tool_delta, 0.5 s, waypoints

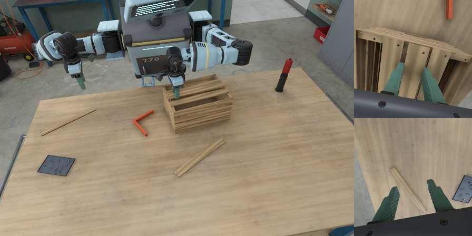R -482 664 875, -1 100 0, 29 1 -96, 52. L -39 752 877, -1 100 0, -29 0 96, 33. Base. Camera 931, -3 73 69, 100 4 0

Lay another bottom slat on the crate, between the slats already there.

R500500500500499500500 L499499506499501500468
